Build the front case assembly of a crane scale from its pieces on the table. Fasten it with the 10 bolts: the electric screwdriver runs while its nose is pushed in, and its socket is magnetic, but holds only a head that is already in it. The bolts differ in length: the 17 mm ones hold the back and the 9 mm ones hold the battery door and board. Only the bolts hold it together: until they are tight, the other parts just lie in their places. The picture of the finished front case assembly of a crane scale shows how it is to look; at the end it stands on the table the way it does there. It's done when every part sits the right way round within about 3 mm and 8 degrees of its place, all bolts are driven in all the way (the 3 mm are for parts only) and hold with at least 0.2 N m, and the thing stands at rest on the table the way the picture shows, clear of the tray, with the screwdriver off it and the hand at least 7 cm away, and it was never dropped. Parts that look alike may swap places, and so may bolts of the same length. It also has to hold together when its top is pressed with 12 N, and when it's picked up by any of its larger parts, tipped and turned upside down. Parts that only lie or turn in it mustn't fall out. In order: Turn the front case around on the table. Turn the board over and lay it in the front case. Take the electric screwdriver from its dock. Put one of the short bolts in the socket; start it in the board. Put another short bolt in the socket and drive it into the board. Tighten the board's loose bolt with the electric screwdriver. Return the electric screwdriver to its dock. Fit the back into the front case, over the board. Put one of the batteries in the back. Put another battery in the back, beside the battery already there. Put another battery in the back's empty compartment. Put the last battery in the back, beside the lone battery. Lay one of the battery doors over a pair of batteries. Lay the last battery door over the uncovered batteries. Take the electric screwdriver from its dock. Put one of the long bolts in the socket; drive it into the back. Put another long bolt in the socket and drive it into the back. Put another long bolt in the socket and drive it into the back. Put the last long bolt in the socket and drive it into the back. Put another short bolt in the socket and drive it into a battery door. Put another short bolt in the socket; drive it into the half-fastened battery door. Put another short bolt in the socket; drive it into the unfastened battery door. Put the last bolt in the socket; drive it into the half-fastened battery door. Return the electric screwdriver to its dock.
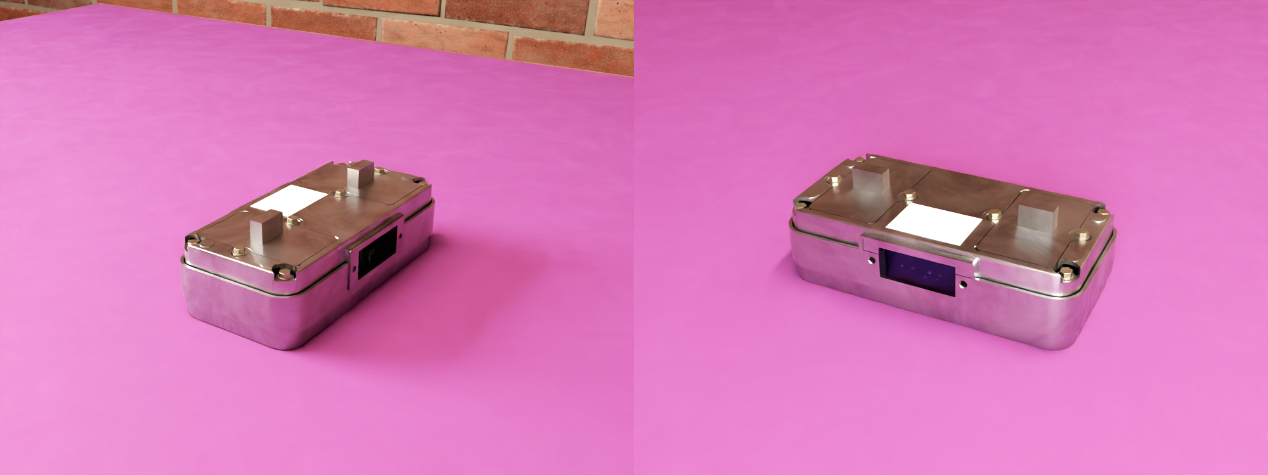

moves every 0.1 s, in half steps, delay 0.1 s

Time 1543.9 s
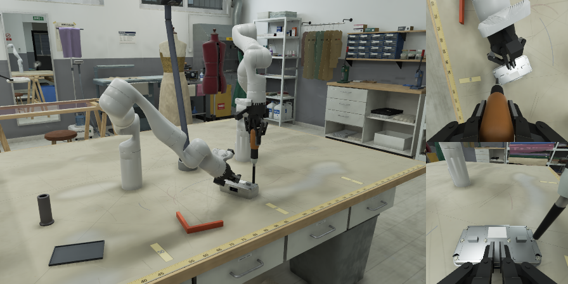C516 R520636581547558566581501441008e423540509 L538592577499600497454502589036e532487653

hold
hold
hold
hold
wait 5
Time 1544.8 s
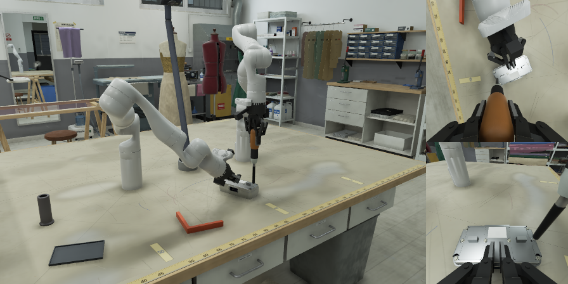C516 R520636581547558566581501441008e423540509 L538592577499600497454502589036e532487653

hold
hold
hold
hold
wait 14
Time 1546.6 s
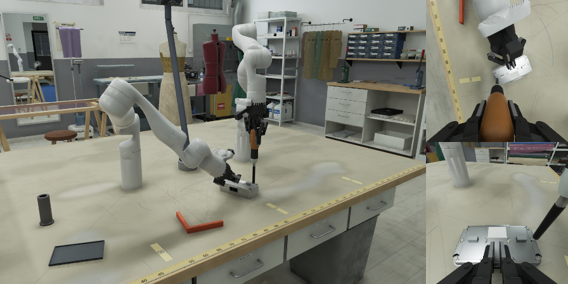C516 R520636581547558566581501441008e423540509 L538592577499600497454502589036e532487653

hold
hold
hold
hold
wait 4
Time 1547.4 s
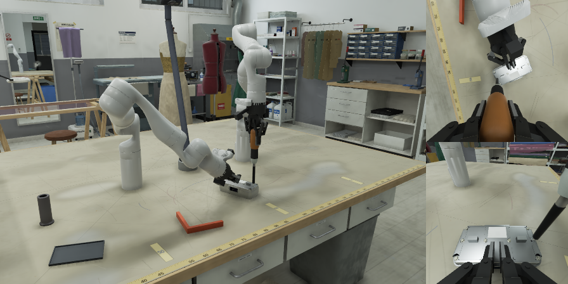C516 R520636581547558566581501441008e423540509 L538592577499600497454502589036e532487653

hold
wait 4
L499498502
hold
L498498504
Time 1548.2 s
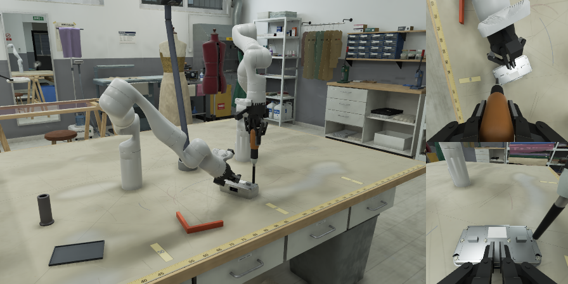C516 R520636581547558566581501441008e423540509 L538592577499600498454502589036e532487653

L499502502
L500504500
L500504500
hold
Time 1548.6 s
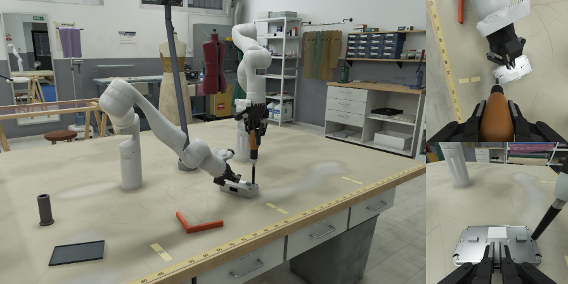C516 R520636581547558566581501441008e423540509 L538593577499600497454502589036e532487653

hold
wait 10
L499498497503500499500
L498498495
L500500496
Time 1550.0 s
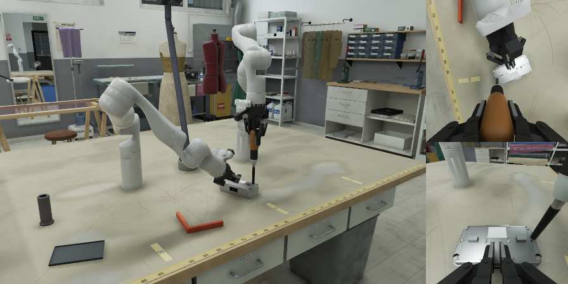C516 R520636581547558566581501441008e423540509 L538593577500600499454501589036e532488651

L501502498
L500506500
hold
hold
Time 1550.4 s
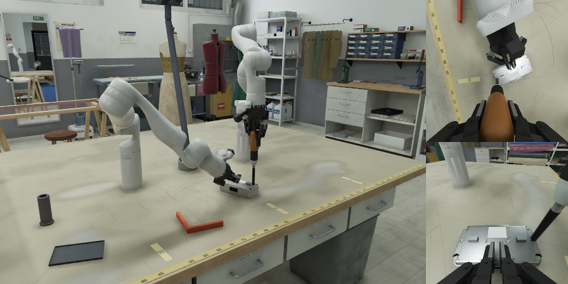C516 R520636581547558566581501441008e423540509 L538595576500600499454501589036e532488651

L500498500
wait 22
R500502500 L500500500
R500504500 L500502500
R500506500 L500502500
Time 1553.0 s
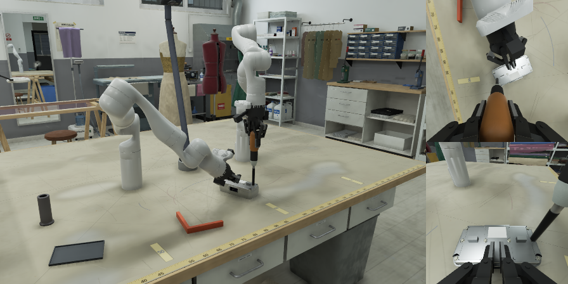C516 R520636581547558566581501441008e423540509 L538595576500600499454501589036e532488651

R502508501 L500502500
R500510500
R500510500 L500504500
R500512500 L500506500
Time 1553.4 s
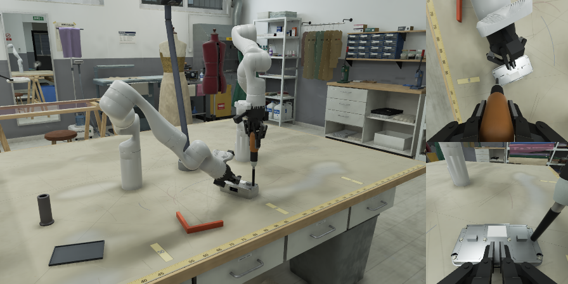C516 R520638581548558566581501441008e424541509 L538595576500600499454501589036e532488651

L500512500
L500518500
hold
L499512502
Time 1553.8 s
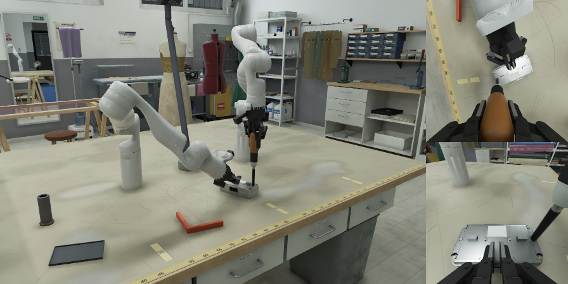C516 R520638581548557567581501441008e423542508 L538596576500600499454501589036e532489650

L499512502
L499514502
hold
hold
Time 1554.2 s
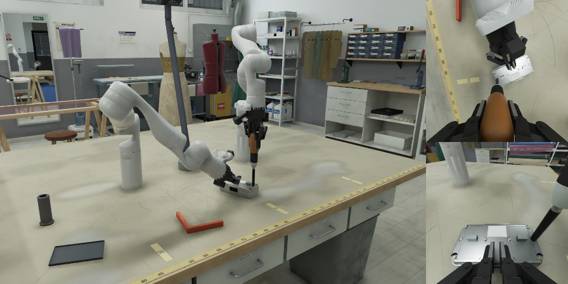C516 R520638581548557567581501441008e423542508 L538596576500600499454501589036e531489650

hold
hold
hold
hold
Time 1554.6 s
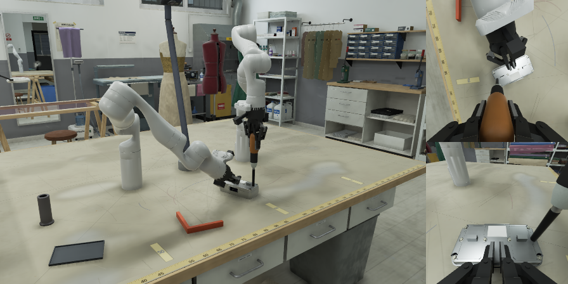C516 R520638581548557567581501441008e423542508 L538597576500600499454501589036e531489650

hold
hold
hold
L500512500
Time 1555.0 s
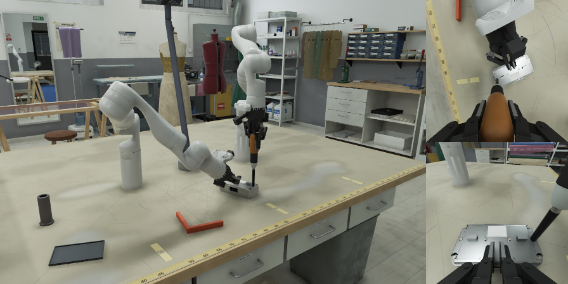C516 R520638581548557567581501441008e423542508 L538597576500600499454501589036e531489650

hold
hold
hold
hold
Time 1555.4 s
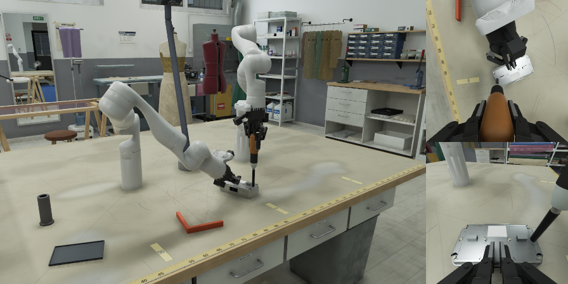C516 R520638581548557567581501441008e423542508 L538597576500600499454501589036e531489650

L499512502
hold
hold
hold
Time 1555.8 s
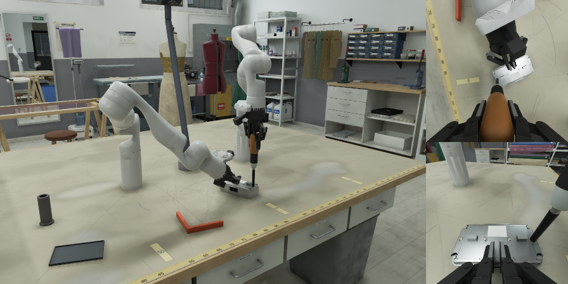C516 R520638581548557567581501441008e423542508 L538597576500600499454501589036e531489650

hold
hold
hold
hold
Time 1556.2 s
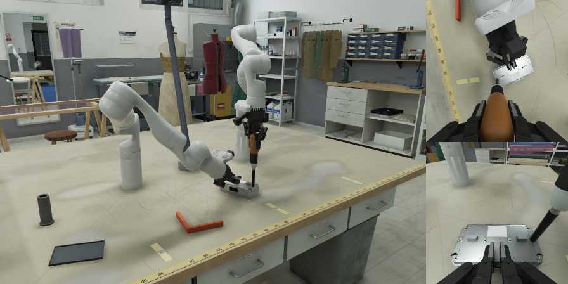C516 R520638581548557567581501441008e423542508 L538597576500600499453501588036e532489650

L499512502
L499514502
hold
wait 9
Re458586465
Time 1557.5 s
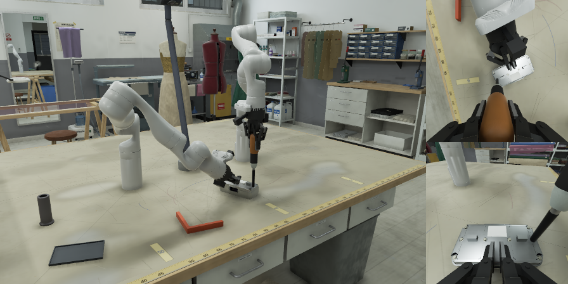C516 R520638581548557567581501441008e423542508 L538597576500600499454501589036e531489650

hold
hold
R500512500
hold
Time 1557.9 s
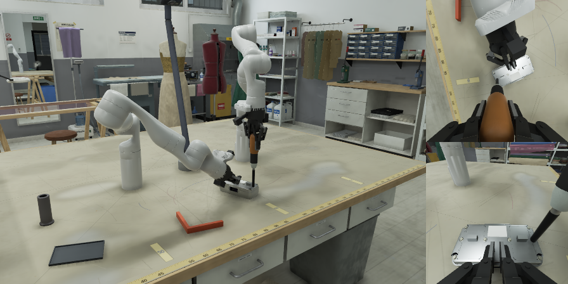C516 R520638581547558566581501442008e418551504 L538597576500600499454501589036e531489650

hold
hold
hold
hold
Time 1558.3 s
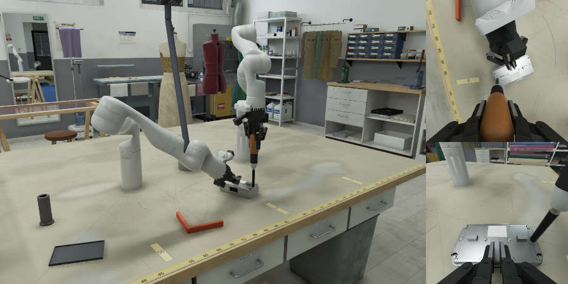C516 R520638581548557567581501441008e417552504 L538597576500600499454501589036e531489650

hold
hold
hold
hold
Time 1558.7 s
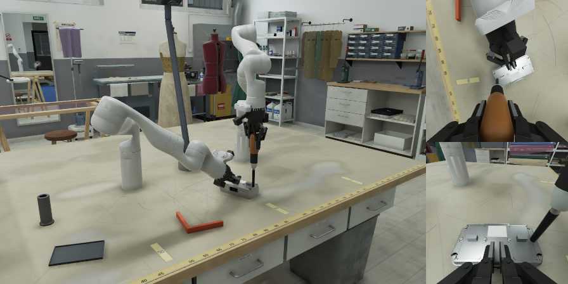C516 R520638581548557567581501441008e417552504 L538597576500600499454501589036e531489650

hold
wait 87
L500510500
L500500500
L500488500
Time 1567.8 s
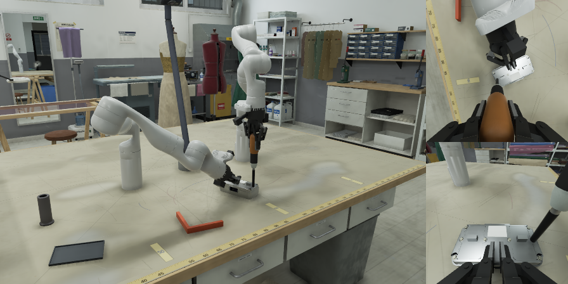C516 R520638581548557567581501441008e417552504 L538597576500600499454501589036e531489650

L501480503
L502466501
L500444500
R500506500 L498446499
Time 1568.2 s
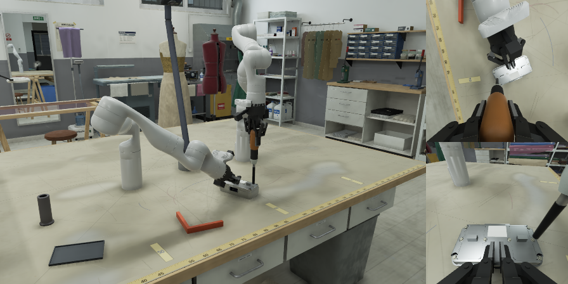C516 R520638581548557567581501441008e417552504 L538590577500600499454501589036e532487652

R500496500 L500454500
R497486494 L500470500
R489478486 L502486501
R479472471
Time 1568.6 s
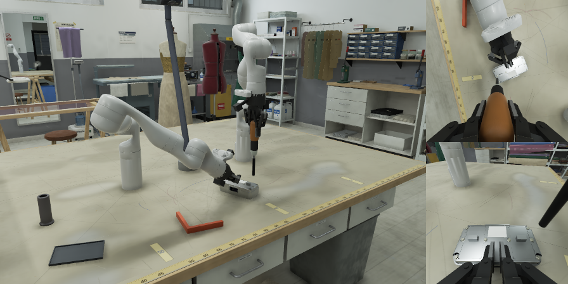C516 R519635580548558566581501441008e416550505 L538583577500600499454501589036e532486654

R468464457 L500498500
R464462452505506512500
R463466458517516529500
R471476474524526540500
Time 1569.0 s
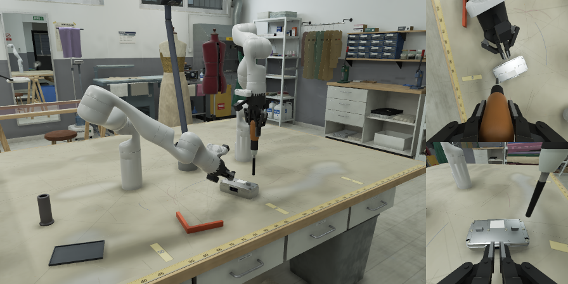C516 R511628571546559567577512437008e406541507 L538583577500600499454501589036e532486654

R483490489531532545500
R493500501534532547500
R496500503533532549500
R499498502532534548500
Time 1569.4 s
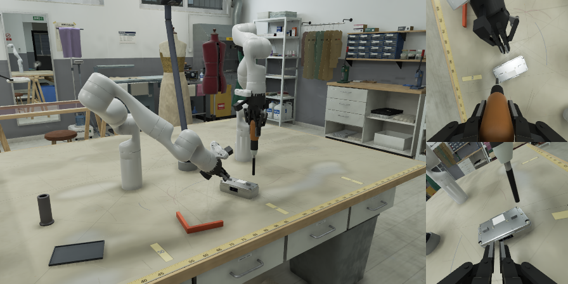C516 R508627570542558570549550429008e410534510 L538583577500600499454501589036e532487654

R500494500532534548500
R501494498532534546540
R504490497531536545540
R505490498530536547540
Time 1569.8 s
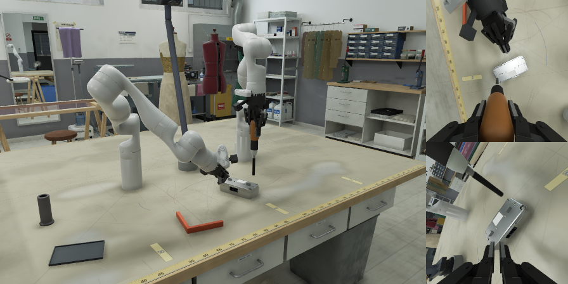C516 R508625570541555573508577437010e416528514 L538583577500600499454501589036e532487654

R506486497530536547540
R507486495531536545527
R510484489531536545500
R514482491531536545500
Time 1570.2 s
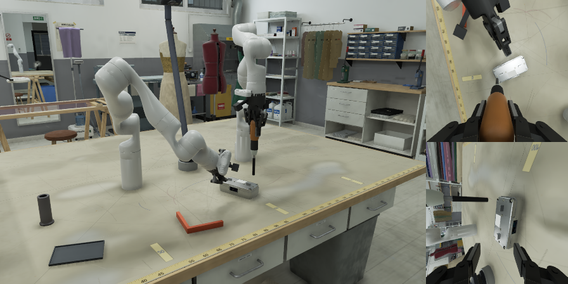C516 R509621569542553574464584460059e421523518 L538583577500600499454501589036e532487654

R514478491530536542500e531472527
R515476492530534542500
R517474489529534540500
R516474490529534540500
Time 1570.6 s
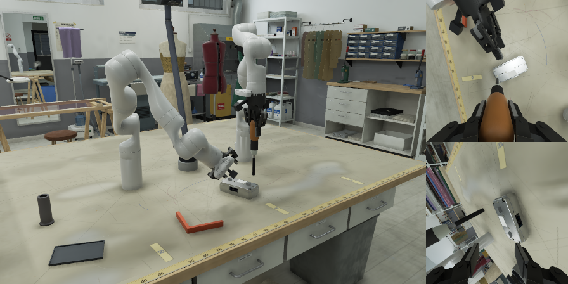C516 R512616568545551574435575488059e426518522 L538583577500600499454501589036e532487654

R517474489529532540500
R519470490530532538500e532476530
R520466488532534539500e547466544
R523460485533536540500e555464555
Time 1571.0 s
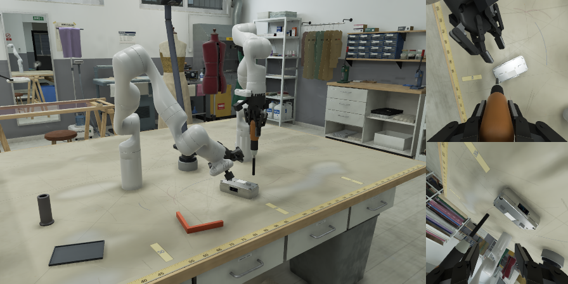C516 R517609565549547573416548526059e434511530 L538583577500600499454501589036e532487654

R526458484534536538500e556470556
R527456487534534538500e554476553
R531460496533530533500e540484541
R538462509531526527500
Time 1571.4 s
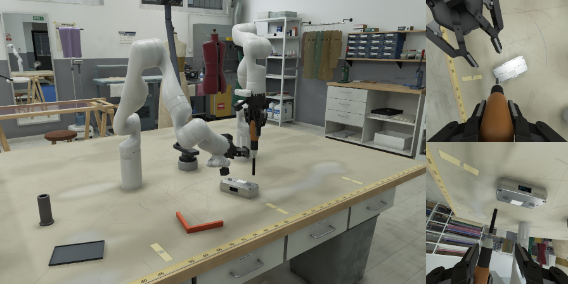C516 R523599563555544571418514555059e444506542 L538583577500600499454501589036e532487654

R535474520522518518500
R526488525
R513500518502502501500
R505500507500500500500
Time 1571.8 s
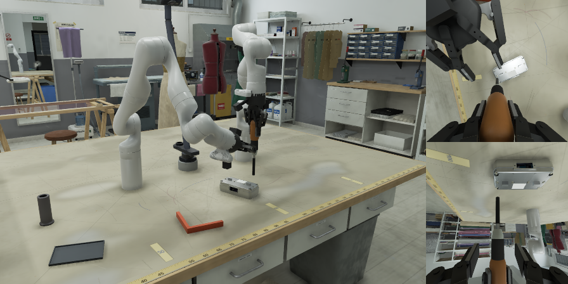C516 R529595566557541571422501562059e446505544 L538583577500600499454501589036e532487654

R500500500
R500500500
hold
hold
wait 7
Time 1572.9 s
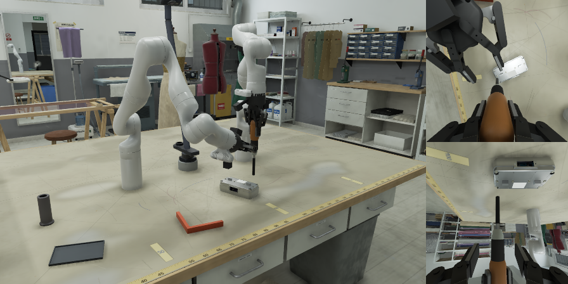C516 R529596567557541571422501562059e447504544 L538583577500600499454501589036e532486654

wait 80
R501500503
R508500511
R516500522
R521498533
R525500535
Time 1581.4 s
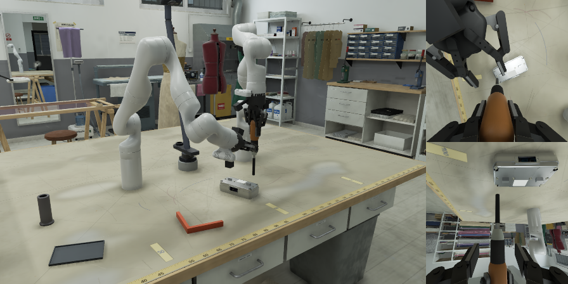C516 R532596571557541571422501562059e448504546 L538583577500600499454501589036e532487654

R526500536
R522500532
R519498528
R516498522
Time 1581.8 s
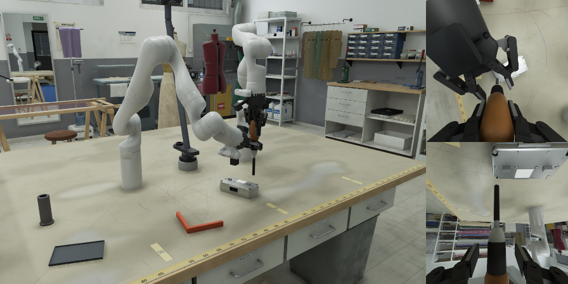C516 R537595578557541571422501562059e451503549 L538583577500600499454501589036e532487654

R508500511
R503500504
hold
hold
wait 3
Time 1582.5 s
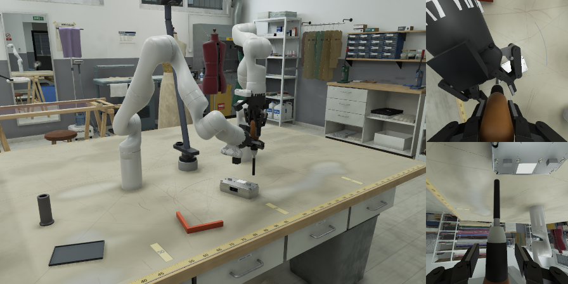C516 R538596579557541571422501562059e451503550 L538583577500600499454501589036e532486654

R500500500500500500460
R500500500500500500460
R500500500500500500460
hold
R500500500500500500473
L501500498
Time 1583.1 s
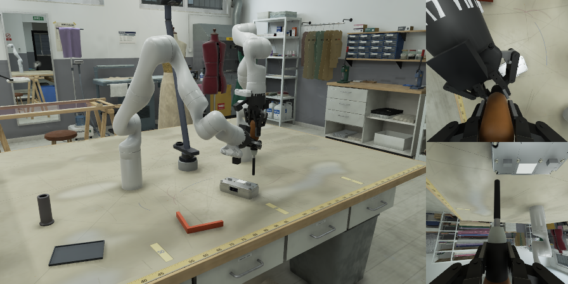C516 R538596579557541571422501563030e451503550 L538583577500600499454501589036e532487654

hold
hold
hold
hold
hold
L500498500
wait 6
L500500500500500500522
hold
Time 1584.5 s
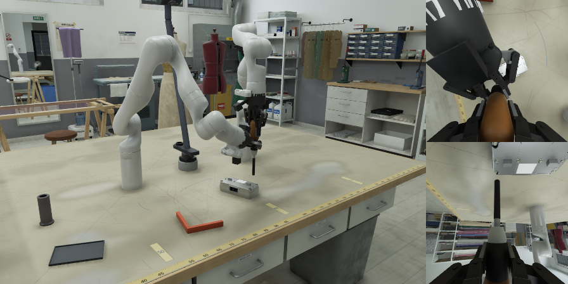C516 R538596579557541571422501563030e451503549 L538583577500600499454501589036e532487654

hold
hold
hold
hold
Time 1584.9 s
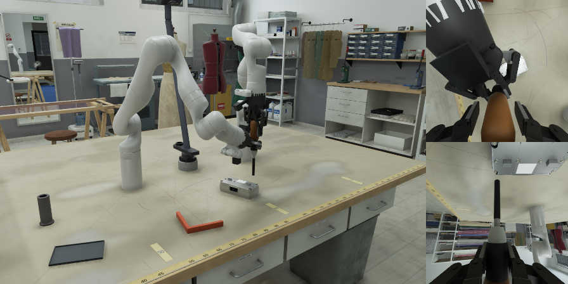C516 R538596579557542571422501562030e451504549 L538583577500600499454501589058e532487654

hold
R500498500
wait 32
L500496500
L500482500
L500464500
